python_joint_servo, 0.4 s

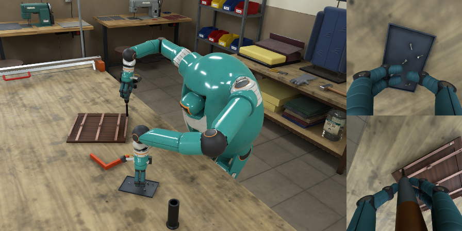R joints -30 82 48 133 87 -88 -6, 272 -442 152, 8 -2 -100, 81 59 5, 20, tips 0 -19 144, 12 18 145, -12 19 145. L joints 86 50 -78 99 -101 78 -57, 474 125 25, 0 0 -100, -59 -81 0, 7, tips 0 13 130, 12 -11 131, -12 -12 131. Torso joints 441. Base. Camera 951 1044 890, -49 -73 -47, -84 54 5
right.servo_j([-0.519, 1.431, 0.831, 2.328, 1.522, -1.543, -0.097])
right.gripper.move(0.020)
right.move_thumb(0.000, -0.019, 0.144)
right.move_index(0.012, 0.018, 0.145)
right.move_middle(-0.012, 0.019, 0.145)
left.servo_j([1.504, 0.867, -1.354, 1.727, -1.771, 1.367, -0.998])
left.gripper.move(0.007)
left.move_thumb(0.000, 0.013, 0.130)
left.move_index(0.012, -0.011, 0.131)
left.move_middle(-0.012, -0.012, 0.131)
torso.move(0.441)
base.move(0.000, 0.000, 0.000)

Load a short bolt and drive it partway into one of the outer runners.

right.servo_j([-0.522, 1.426, 0.802, 2.326, 1.500, -1.519, -0.101])
right.gripper.move(0.005)
right.move_thumb(0.000, 0.009, 0.129)
right.move_index(0.012, -0.005, 0.135)
right.move_middle(-0.012, -0.004, 0.135)
left.servo_j([1.502, 0.845, -1.362, 1.689, -1.777, 1.354, -1.062])
left.move_thumb(0.000, 0.013, 0.129)
left.move_index(0.012, -0.011, 0.130)
left.move_middle(-0.012, -0.011, 0.130)
